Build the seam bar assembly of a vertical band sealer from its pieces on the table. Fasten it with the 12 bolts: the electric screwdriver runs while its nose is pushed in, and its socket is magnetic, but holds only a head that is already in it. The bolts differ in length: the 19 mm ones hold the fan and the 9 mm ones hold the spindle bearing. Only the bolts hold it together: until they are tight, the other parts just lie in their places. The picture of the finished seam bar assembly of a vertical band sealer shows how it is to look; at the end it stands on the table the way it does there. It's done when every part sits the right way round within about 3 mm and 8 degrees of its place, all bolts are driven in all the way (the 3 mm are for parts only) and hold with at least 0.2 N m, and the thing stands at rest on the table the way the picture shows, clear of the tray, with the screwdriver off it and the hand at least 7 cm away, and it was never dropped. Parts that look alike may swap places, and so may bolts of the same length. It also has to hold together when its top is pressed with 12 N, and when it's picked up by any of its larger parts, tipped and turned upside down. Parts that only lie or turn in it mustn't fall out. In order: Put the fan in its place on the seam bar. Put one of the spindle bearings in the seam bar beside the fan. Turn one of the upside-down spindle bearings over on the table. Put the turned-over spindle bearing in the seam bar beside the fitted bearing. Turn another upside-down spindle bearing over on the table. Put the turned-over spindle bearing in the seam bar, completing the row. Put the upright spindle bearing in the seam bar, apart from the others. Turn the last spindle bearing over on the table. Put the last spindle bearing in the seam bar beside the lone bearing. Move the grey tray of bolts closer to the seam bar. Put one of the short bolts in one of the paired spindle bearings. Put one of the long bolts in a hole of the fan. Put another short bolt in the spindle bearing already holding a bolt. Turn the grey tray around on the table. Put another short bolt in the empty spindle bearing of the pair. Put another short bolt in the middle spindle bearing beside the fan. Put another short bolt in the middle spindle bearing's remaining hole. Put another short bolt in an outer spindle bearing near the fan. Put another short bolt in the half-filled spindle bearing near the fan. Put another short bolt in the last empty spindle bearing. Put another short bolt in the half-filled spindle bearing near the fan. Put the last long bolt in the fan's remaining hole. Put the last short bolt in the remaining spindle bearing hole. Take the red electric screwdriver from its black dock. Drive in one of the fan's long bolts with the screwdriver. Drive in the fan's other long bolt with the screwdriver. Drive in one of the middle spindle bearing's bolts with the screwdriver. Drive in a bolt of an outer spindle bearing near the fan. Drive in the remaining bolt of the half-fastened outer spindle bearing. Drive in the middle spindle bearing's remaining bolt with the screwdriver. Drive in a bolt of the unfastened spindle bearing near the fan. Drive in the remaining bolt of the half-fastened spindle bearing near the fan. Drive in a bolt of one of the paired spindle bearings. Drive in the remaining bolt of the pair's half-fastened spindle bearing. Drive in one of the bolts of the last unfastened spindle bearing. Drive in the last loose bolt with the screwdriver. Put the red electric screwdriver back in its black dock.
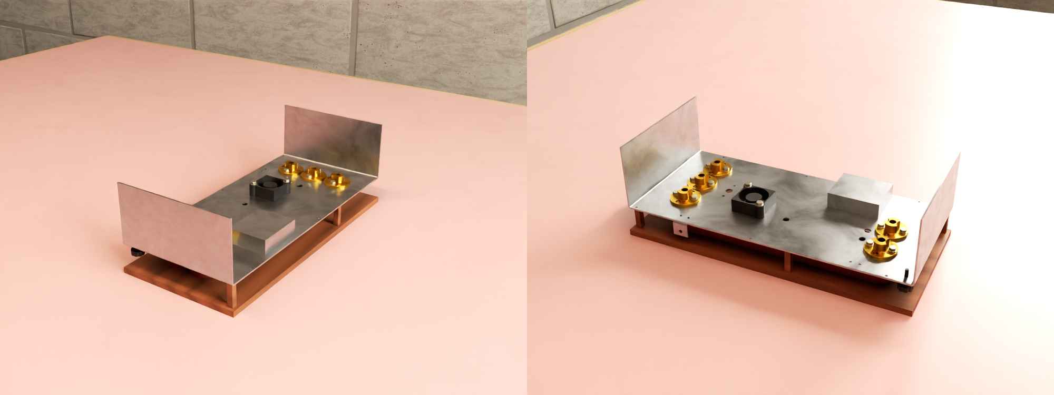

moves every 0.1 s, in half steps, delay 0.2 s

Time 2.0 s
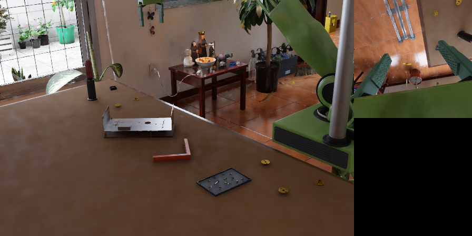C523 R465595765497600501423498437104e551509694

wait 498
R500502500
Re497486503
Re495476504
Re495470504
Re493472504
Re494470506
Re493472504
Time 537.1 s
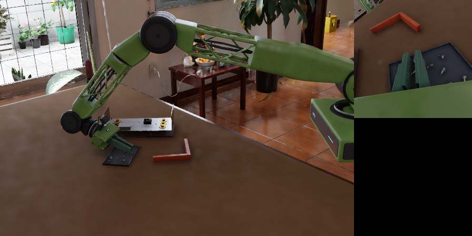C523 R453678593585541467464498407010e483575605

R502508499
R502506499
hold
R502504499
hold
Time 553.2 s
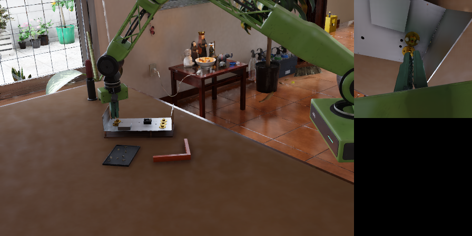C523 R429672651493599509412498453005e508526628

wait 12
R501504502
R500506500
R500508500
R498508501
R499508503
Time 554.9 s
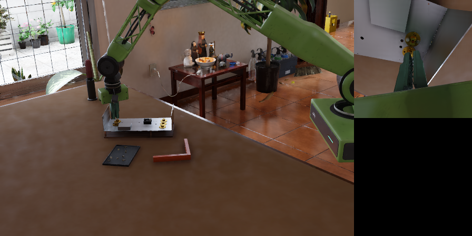C523 R429673651493599509412499453005e508527628

R500506500
R502504499
R500504500
R500504500
hold
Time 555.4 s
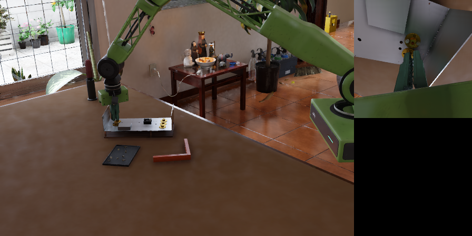C523 R429674651493599509412499453005e507528628

R498502501
R498502501
hold
hold
hold
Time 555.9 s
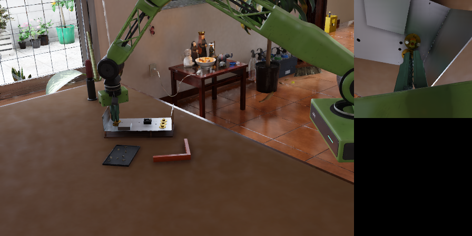C523 R429675652494599509412499453005e507528628

hold
hold
hold
hold
hold
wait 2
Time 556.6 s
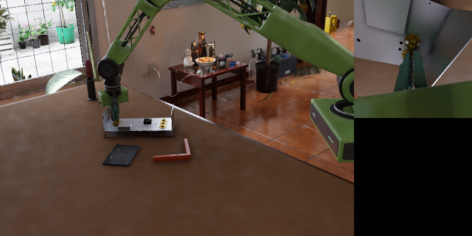C523 R429675652494599509412499453005e507528628

hold
hold
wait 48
R500500500500500500514
R500500500500500500504
hold
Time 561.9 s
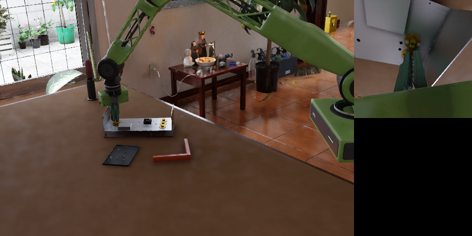C523 R429675652494599509412499453005e507528628

R503504501
R500496500
R500490500
R500484500
R501474497
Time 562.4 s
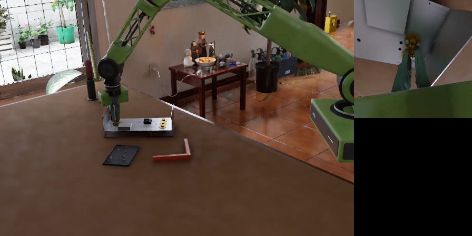C523 R429674652494599509412499453010e507528628

R502464493497496499500
R504460486495492498500
R506464479492486494500
R508472468487480492500
R509480459483476489500
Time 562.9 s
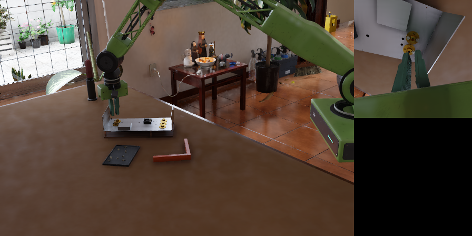C523 R430667650494600507413499451010e510523627

R512490454483472487500
R513496451482470485500
R514496453482470483500
R513500451483470482524
R515500451485468482500
